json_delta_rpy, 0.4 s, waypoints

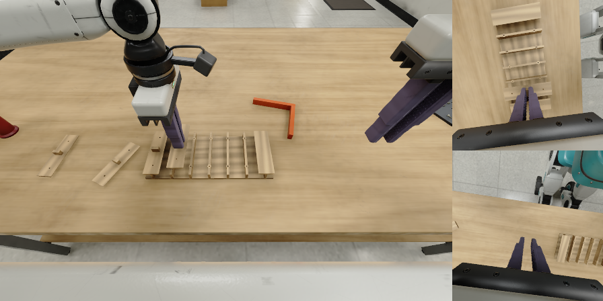R 348 -268 168, 0 1 -100, 0 100 1, 18. L 409 111 70, 0 0 -100, -100 0 0, 7. Base. Camera 142 0 407, 58 0 -82, 0 -100 0

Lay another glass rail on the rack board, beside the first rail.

{"right": {"position": {"x": -0.3, "y": 0.2, "z": 0.1}, "rotation": {"roll": 0.0, "pitch": 0.1, "yaw": 0.1}}, "left": {"position": {"x": 0.0, "y": 0.9, "z": -2.1}, "rotation": {"roll": -0.1, "pitch": 0.0, "yaw": 0.0}, "grip": 0.00}, "base": {"forward": -0.1, "left": 0.0, "turn_left": 0.0}}
